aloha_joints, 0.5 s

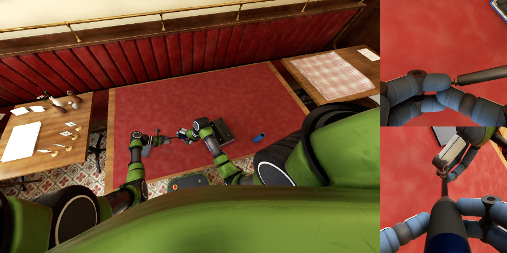R joints -13 -9 105 19 -99 -34, 425 -20 921, 33 70 -64, 60 37 71, 20, tips 0 -18 128, 12 19 130, -12 18 130. L joints 5 2 71 63 -99 30, 464 71 836, 27 -59 -77, -64 -70 31, 0, tips 0 2 127, 12 -2 129, -12 -3 130. Torso joints 752. Base. Camera 94 -14 1737, 43 -10 -90, -23 -97 0
[0.081, 0.041, 1.232, 1.094, -1.723, 0.516, 0.00, 0.000, 0.002, 0.127, 0.012, -0.002, 0.129, -0.012, -0.003, 0.130, -0.223, -0.164, 1.835, 0.329, -1.731, -0.586, 0.16, 0.000, -0.018, 0.128, 0.012, 0.019, 0.130, -0.012, 0.018, 0.130, 0.752, 0.000, 0.000, 0.000]

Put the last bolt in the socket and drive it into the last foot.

[0.076, 0.036, 1.243, 1.097, -1.721, 0.523, 0.00, 0.000, -0.001, 0.126, 0.012, 0.000, 0.128, -0.012, 0.000, 0.128, -0.223, -0.164, 1.836, 0.329, -1.733, -0.586, 0.04, 0.000, -0.001, 0.118, 0.012, 0.005, 0.123, -0.012, 0.005, 0.122, 0.752, 0.000, 0.000, 0.000]
